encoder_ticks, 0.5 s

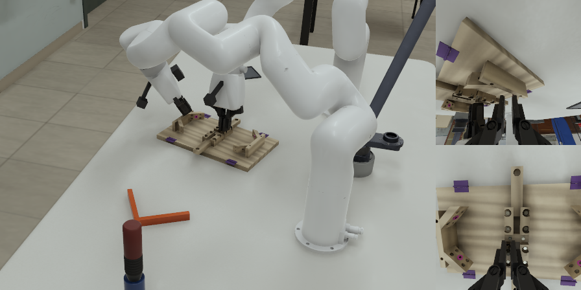R joints -4 10 43 143 8 23 -40, 382 -38 62, -1 21 -98, 94 -32 -8, 6. L joints 24 51 11 69 20 79 52, 518 -64 81, -49 -25 -84, 45 -89 0, 11. Camera 65 1464 896, 19 -84 -51, -97 -24 4
2000,2158,2539,3670,2145,2314,1592,6,2318,2626,2173,2834,2272,2950,2637,11

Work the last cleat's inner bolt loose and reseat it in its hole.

2000,2156,2541,3672,2147,2313,1592,0,2318,2626,2173,2833,2272,2950,2637,11
